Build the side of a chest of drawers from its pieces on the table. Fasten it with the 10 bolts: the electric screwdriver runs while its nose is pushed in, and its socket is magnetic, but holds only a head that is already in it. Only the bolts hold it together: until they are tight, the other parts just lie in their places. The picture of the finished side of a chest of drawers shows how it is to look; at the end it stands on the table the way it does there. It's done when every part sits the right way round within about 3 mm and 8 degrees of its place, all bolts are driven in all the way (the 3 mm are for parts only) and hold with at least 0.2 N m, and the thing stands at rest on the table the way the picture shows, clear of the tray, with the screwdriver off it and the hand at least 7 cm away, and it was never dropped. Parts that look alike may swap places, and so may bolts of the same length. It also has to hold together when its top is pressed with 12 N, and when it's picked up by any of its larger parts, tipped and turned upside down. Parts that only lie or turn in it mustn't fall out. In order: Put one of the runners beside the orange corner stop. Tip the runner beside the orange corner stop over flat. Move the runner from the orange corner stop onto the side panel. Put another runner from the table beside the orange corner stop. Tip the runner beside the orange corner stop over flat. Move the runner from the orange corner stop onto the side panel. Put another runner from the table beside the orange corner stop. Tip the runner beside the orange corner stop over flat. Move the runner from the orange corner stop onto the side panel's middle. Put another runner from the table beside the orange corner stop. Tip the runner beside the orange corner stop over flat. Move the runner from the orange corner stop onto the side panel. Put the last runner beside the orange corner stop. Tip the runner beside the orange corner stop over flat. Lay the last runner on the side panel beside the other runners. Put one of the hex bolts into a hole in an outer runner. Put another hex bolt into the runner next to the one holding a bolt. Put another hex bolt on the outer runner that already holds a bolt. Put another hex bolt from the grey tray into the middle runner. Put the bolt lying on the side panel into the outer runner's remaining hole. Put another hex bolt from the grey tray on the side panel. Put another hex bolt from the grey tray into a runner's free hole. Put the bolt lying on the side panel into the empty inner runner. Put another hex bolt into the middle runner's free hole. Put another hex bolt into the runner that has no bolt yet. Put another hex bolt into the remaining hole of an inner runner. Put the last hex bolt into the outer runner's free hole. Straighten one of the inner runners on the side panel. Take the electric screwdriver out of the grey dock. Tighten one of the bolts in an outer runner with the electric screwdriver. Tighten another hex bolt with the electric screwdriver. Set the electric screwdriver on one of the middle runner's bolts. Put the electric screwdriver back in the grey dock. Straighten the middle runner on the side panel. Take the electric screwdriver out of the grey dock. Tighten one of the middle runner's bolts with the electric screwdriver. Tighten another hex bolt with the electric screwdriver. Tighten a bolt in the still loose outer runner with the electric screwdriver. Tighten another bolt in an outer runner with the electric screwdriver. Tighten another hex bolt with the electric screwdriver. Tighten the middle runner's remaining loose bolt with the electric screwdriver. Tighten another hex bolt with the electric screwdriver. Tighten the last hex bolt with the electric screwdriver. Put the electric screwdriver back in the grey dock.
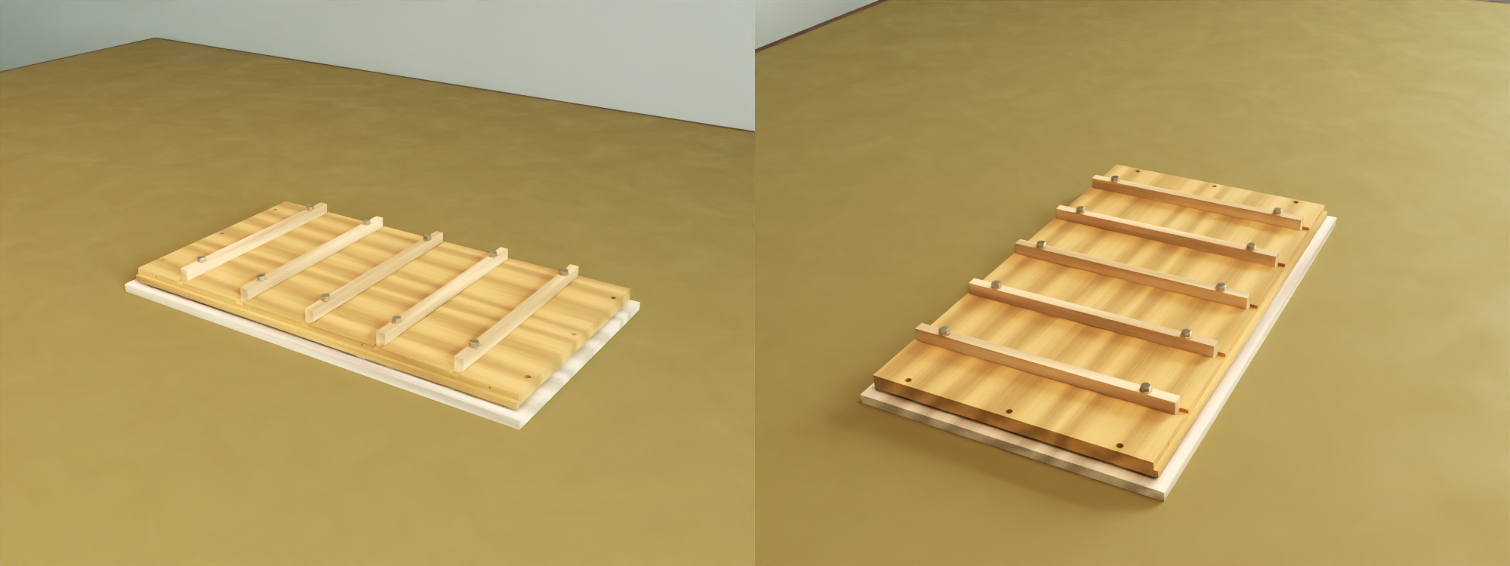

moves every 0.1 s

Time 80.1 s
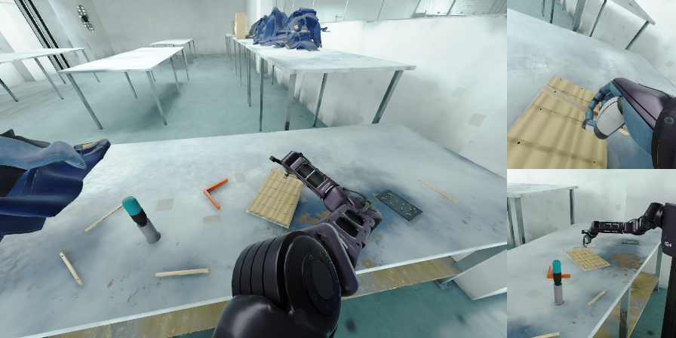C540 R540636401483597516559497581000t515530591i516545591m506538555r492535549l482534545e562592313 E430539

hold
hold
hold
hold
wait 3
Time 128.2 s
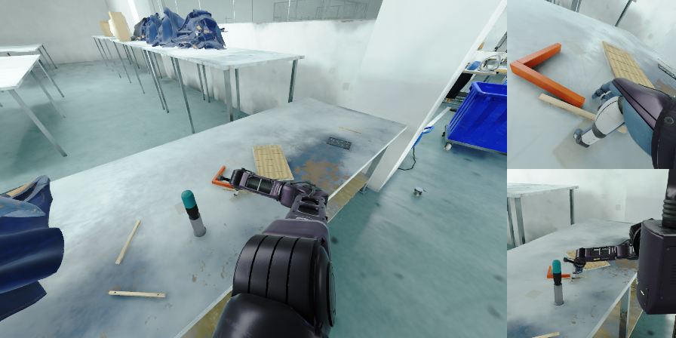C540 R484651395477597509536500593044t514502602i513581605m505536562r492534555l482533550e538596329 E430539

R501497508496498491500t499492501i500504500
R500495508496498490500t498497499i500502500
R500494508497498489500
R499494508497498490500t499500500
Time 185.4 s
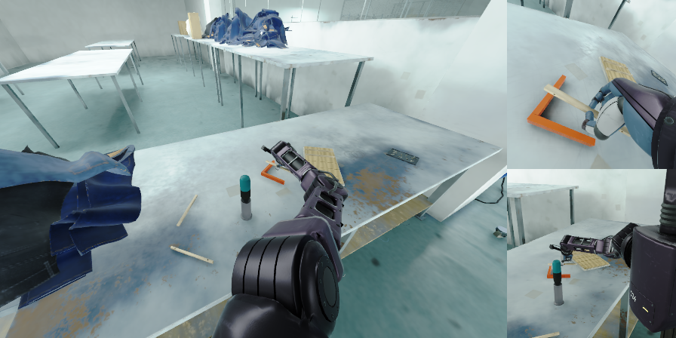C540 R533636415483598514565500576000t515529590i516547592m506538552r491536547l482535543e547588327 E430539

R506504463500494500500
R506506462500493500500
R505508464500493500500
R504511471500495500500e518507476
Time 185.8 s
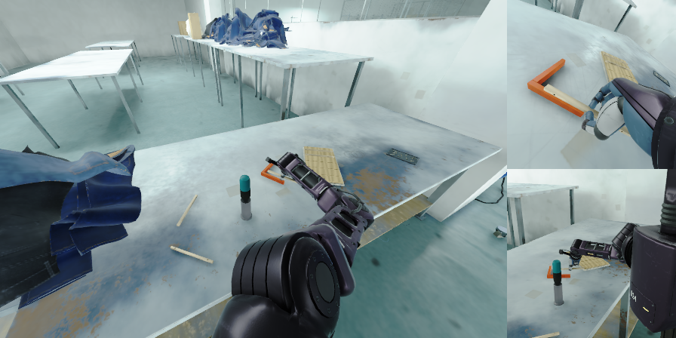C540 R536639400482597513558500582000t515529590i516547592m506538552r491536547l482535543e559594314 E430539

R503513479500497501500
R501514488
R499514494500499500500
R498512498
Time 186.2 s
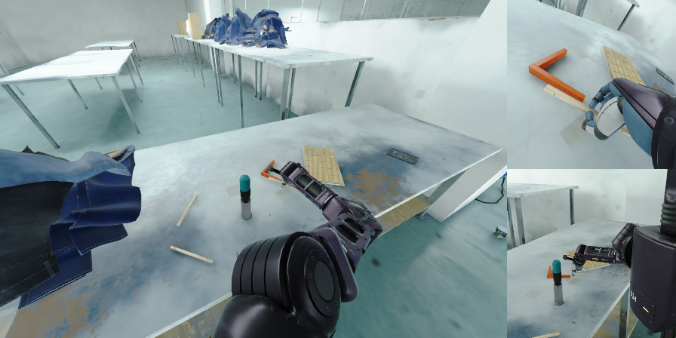C540 R537645396481597513556500583000t515529590i516547592m506538552r491536547l482535543e562596309 E430539

R499508499
R499504499
hold
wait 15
R500500500
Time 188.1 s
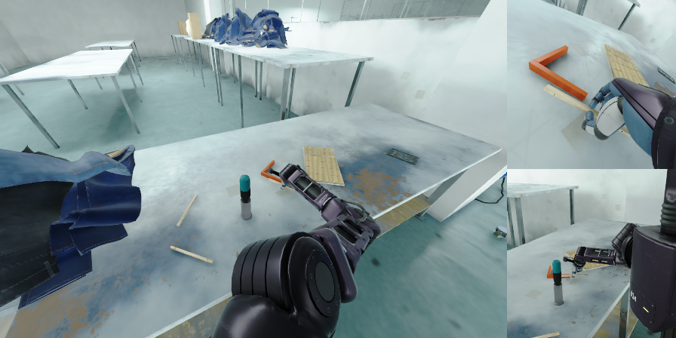C540 R537647396481597513556500583000t515529590i516547592m506538552r491536547l482535543e561598308 E430539

R501501503500501500500
R503502507
R505504509500502500500
R506507509500503501500
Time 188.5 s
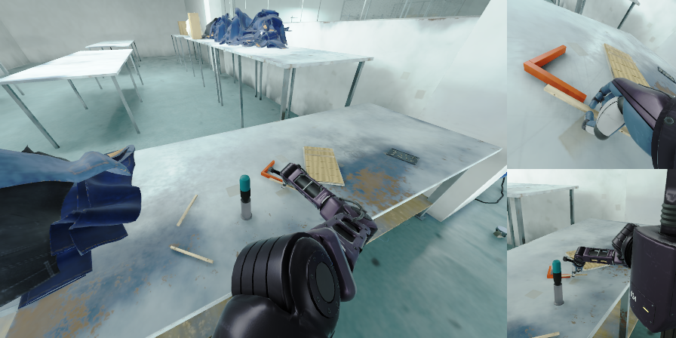C540 R538648398481597513557500582000t515529590i516547592m506538552r491536547l482535543e560598310 E430539

R504509506
R502510503
R501509502501500499500
R501507501
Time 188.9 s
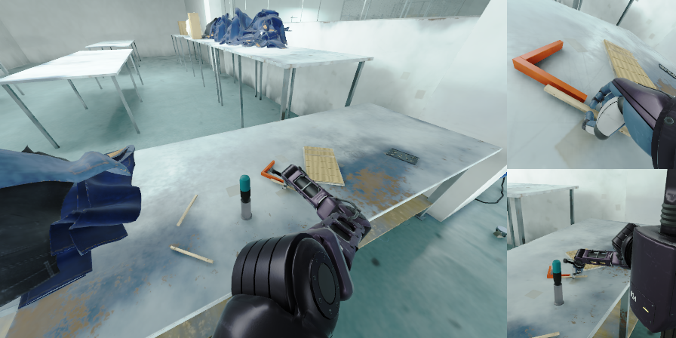C540 R540652400480597513559501581000t515529590i516547592m506538552r491536547l482535543e558599311 E430539

R499504501
R499503501
hold
hold
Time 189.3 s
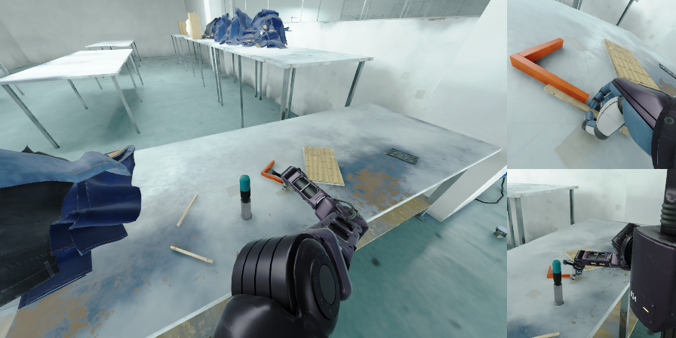C540 R540654401481597514559500581000t515529590i516547592m506538552r491536547l482535543e557600312 E430539

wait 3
Rt502510495i502489493
Rt501504498i501496498
Rt500499500i500501500
Rt499497500i499503500
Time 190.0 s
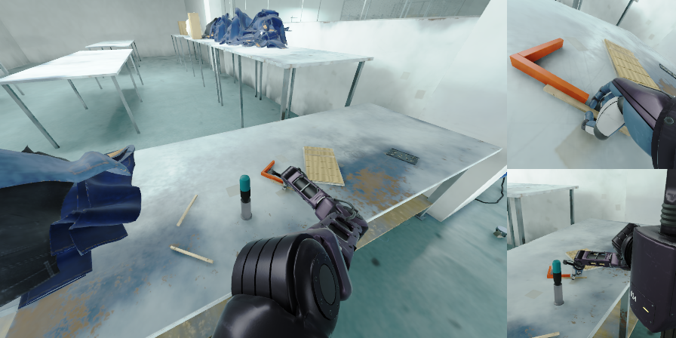C540 R540654401481597514559500581001t515529590i516548592m506538552r491536547l482535543e557600312 E430539

Rt500495500i499505500
Rt500492501i499508499m500499504r500499504l501498502
Rt500496500i499506500m500499505r500499503l500499502
Rm500500505r500498505l500499505
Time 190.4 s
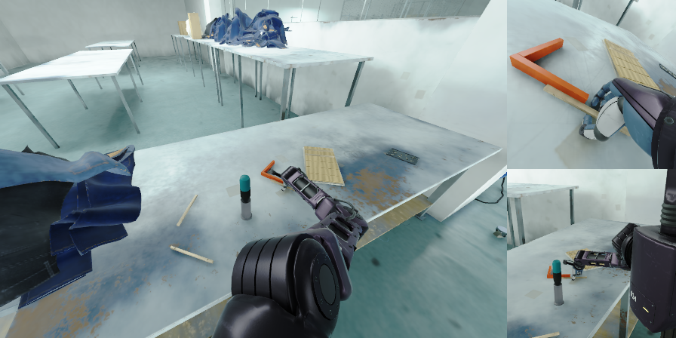C540 R540654401481597514559500581011t515522591i515556591m506537557r491535550l482534545e557600312 E430539

Rm499500505r500500503l500499504
Rt500501500m499500505r500500503l500500502
Rl500500501
Rm500500502r500500502l500500501
hold
Rl501500501
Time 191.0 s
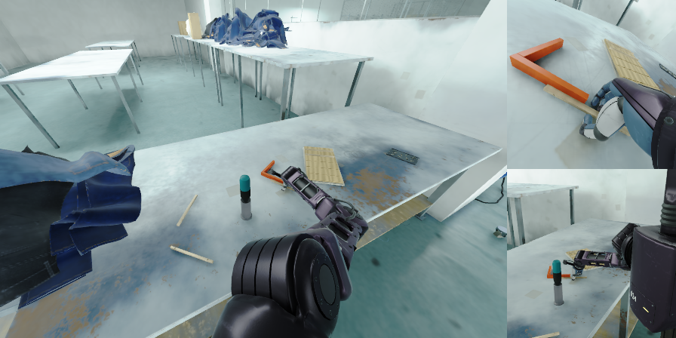C540 R540654401481597514559500581011t515523590i514556592m505537562r491535554l481533549e557600312 E430539

Rt499495500i499505500r500499501
R499498499t498485503i498516503
R500495499t499483510i498522512l500500501
R501493501498500498500t499481513i498527511
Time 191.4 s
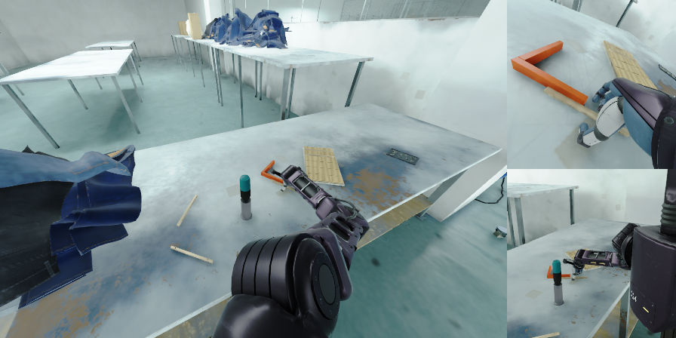C540 R540652401481597514559500581029t513511595i513568597m505537562r491534555l482533549e557599312 E430539

R502494503496499496500t502481509i501518507
R503498506495499494500t500488504i502507502
R502498507495499493500t500491500i501499501
R501495507495499492500t498496499
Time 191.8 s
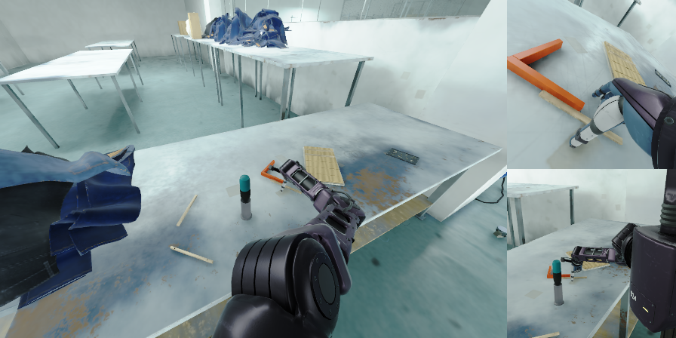C540 R542650403490599507557500582056t514493604i513585605m505537562r491534555l482533550e556596316 E430539

R502493507495499492500t498499500i499500500e492486517
R501493507495498493500t499501500
R500495507495498494500
R497499506497499496500
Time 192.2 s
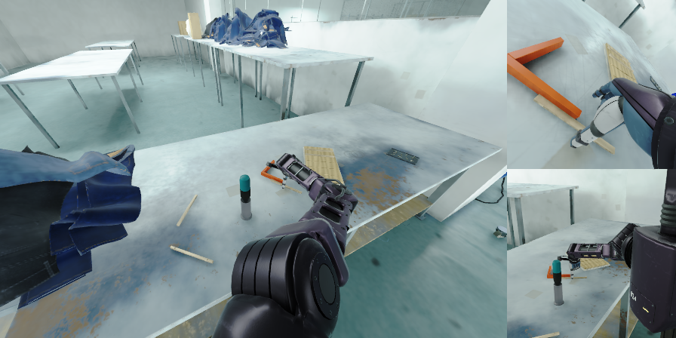C540 R542648407499600500555501583055t513493604i513585605m505537562r491534555l482533550e552591322 E430539

R495502506
R493503505
R492503505
R494503505
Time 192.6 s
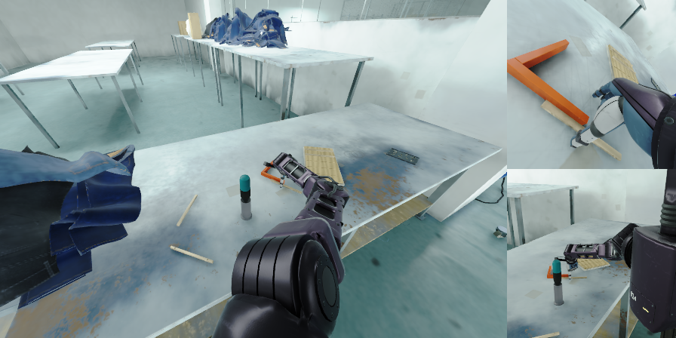C540 R540650409500600499555501583055t513493604i513585605m505537562r491534555l482533550e549590325 E430539

R497503505
R499501504
R501500503
R502500502
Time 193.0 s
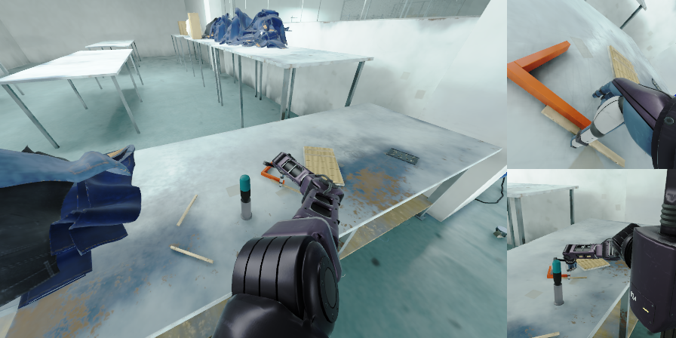C540 R540651411500600499555501583055t513493604i512585605m505537562r491534555l482533550e546590327 E430539

R502500502
hold
R500500502
R500499502i501502500
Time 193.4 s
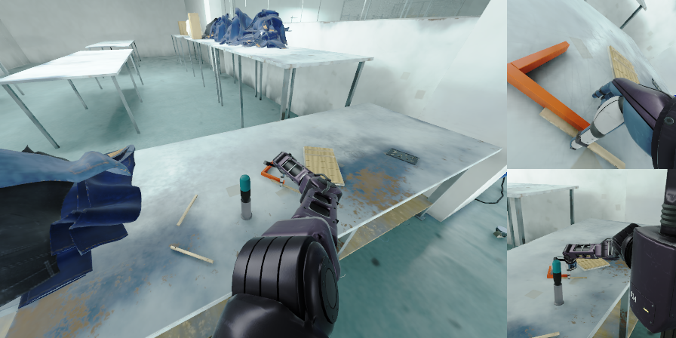C540 R541651412500600500556501583057t512491603i512584605m505537562r491534555l482533550e545590328 E430539

Rt500503501
R499498500
R499497499t500505501i500503499
R500497499
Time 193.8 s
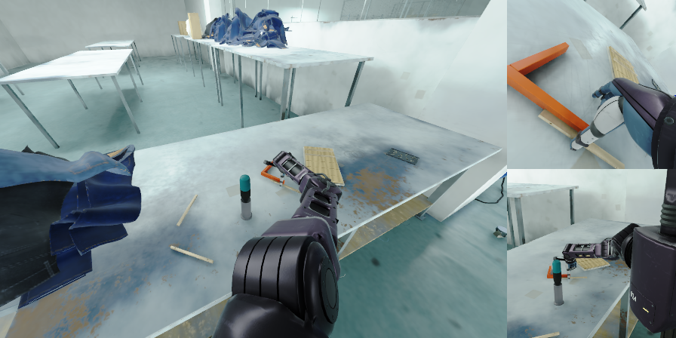C540 R541650412500600499555501583057t512491603i513585605m505537562r491534555l482533550e545590328 E430539

R500497500t501506502i500502500
R500497500
R500496500t501507502
R500497500i499500500
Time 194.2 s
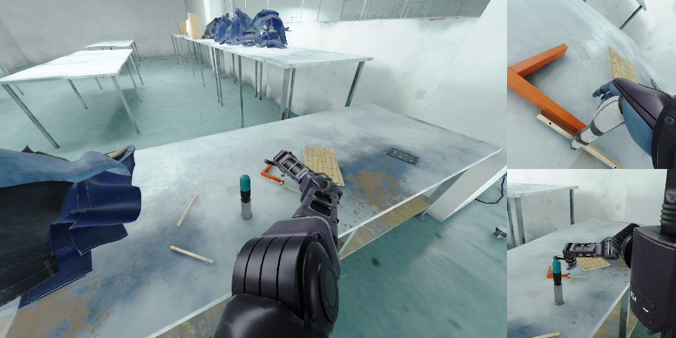C540 R541649412500600499555501583058t512491604i513586605m505537562r491534555l482533550e545589328 E430539

R500497501t501507501
R500498501t501506501i500499500
R500499501
R500499501
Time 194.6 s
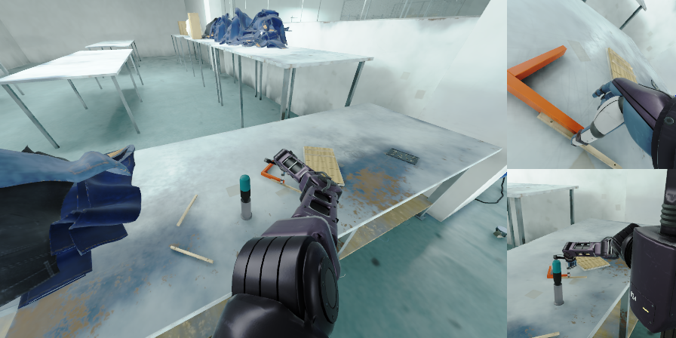C540 R541648413500600499555501583053t513495604i513585605m505537562r491534555l482533550e545589329 E430539

R501499501
R501499500
Rt501503500
hold
Rt500504500
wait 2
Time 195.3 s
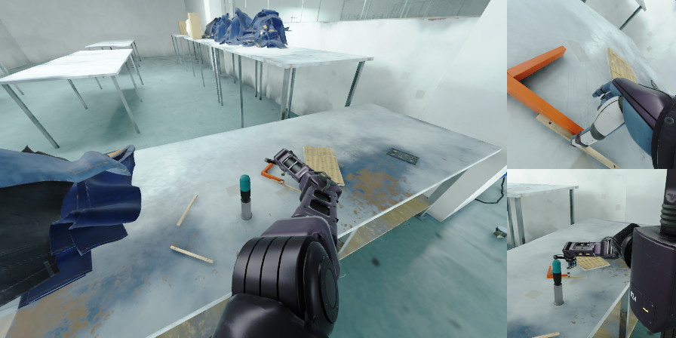C540 R542648414500600499555501583054t513494604i513585605m505537562r491534555l482533550e545589329 E430539

R500498499
R500497498
R499495497
R499493496
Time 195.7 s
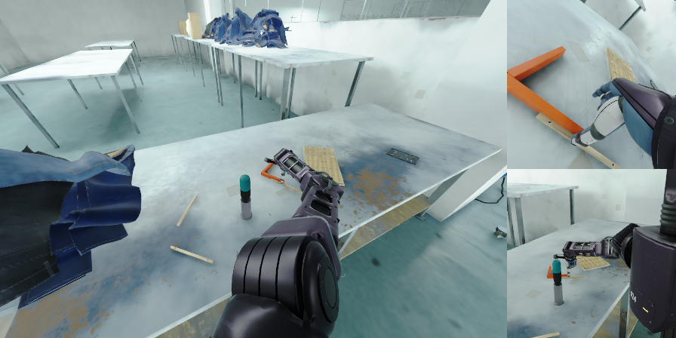C540 R542647413500600500555500583053t514495604i513585605m505537562r491534555l482533550e546589328 E430539

R500493493t499502500
R502494491t499503502i500498500
R503496489t499501501i499490495
R503497488501501501500i500486487
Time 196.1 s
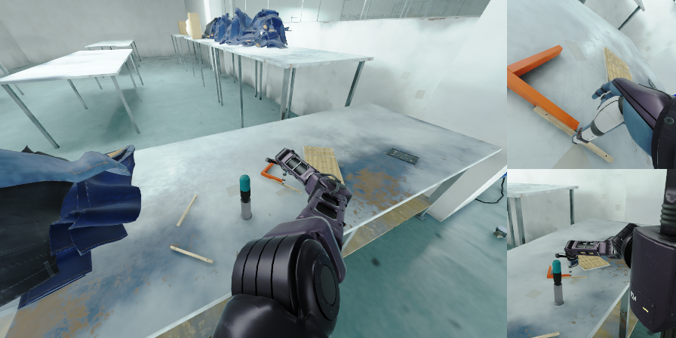C540 R543645409500600500556501583046t512498605i512577602m505537562r491534555l482533550e550589325 E430539

R501499487503501504500t500497499i500488487
R499501485505502507500i501491492
R498503484506502509500i501490498e515509481
R497504485507502509500i501488500
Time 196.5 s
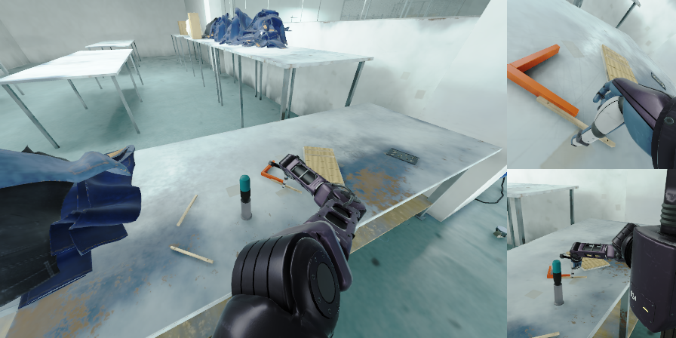C540 R542646404489599507558500582042t512495604i514562592m505537562r491534555l482533550e556593318 E430539

R496504488506502508500t500501500i501490500
R497503491504502506500t501512501i501497498m500500499l500500499
R498501495502501504500t501526496i502491495m500500497r500500498l500500498
Rt502536490i503485492
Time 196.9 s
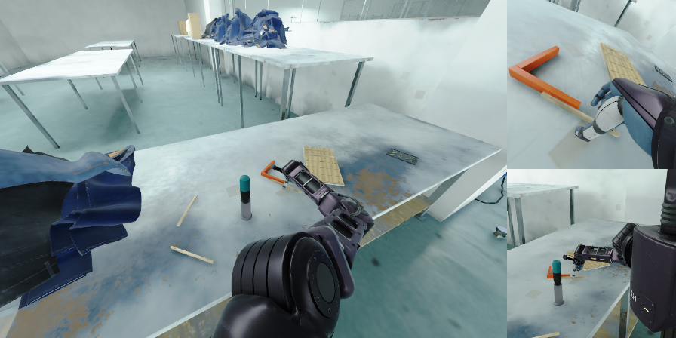C540 R541647401482597513560501580018t513514603i516552588m505537560r491534554l482533549e559596312 E430539

Rt503530488i503485492m500500497r500500497l501500498
Rt502515489i502490496m500500497l501501498
Rt500503492i501495500r500500498
Rt500503490i500496501m500500497r500500498l500500498
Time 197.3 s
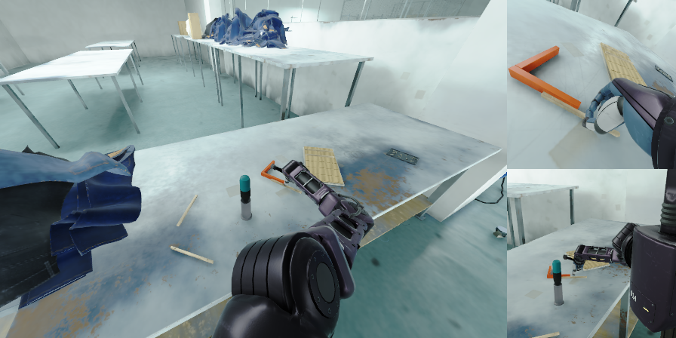C540 R541647401482597513559501580000t515533591i518538582m505537557r491534552l482534546e559596312 E430539

Rt499492498i497513507m500500505r500501503l500498503
Rt499494500m500500506l501498503
Ri498514508l500499502
Ri499506504r500500501l500500501
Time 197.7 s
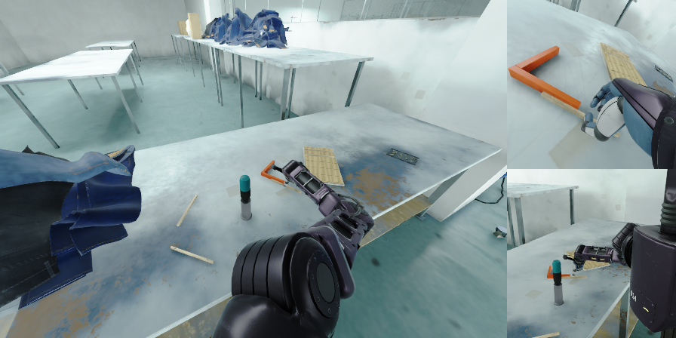C540 R541647401482597513559501580005t514527590i516551590m505536562r491534555l482532549e559596312 E430539

Rr500499501
hold
Rl500501501
hold
R499501499501500500500i500499500
R498504499501500499500
R497507500502500499500
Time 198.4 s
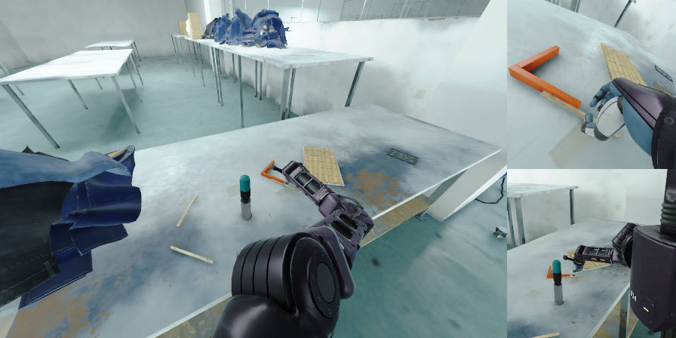C540 R541648401482597513559500580006t514526591i515552592m505537562r491533556l482533550e559597312 E430539

R497509500502500499500
R497511499502500499500
R497510500
R497508500
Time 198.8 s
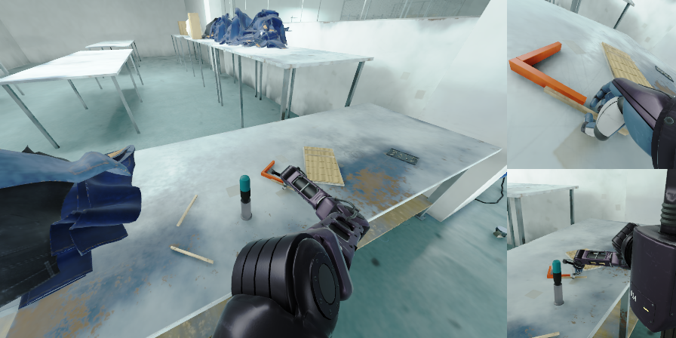C540 R540652401483597516559497580006t514526591i515552592m505537562r491533556l482533550e557599312 E430539

R498506500
R498504499
hold
hold
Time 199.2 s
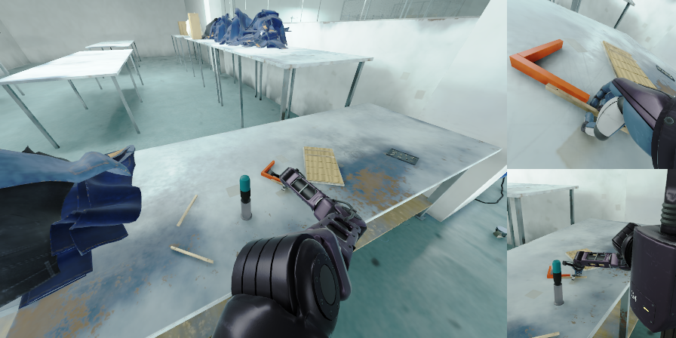C540 R540654402483597516559497580005t514527590i515552592m505537562r491533556l482533550e556600312 E430539

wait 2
Rt501499501
R499500500
R499497500i499500499
R499496499
R499496499
hold
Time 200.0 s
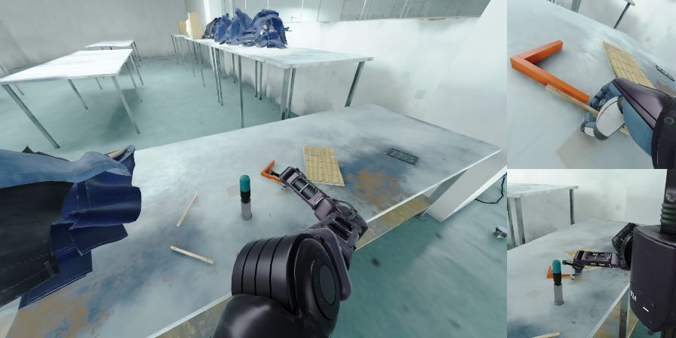C540 R540653401483597516559497580005t515526591i515552591m505537562r491533556l482533550e557600312 E430539

Rt499500500i500500501
Rt499504500i500497501
Rt500505500i501495501
Ri501495500
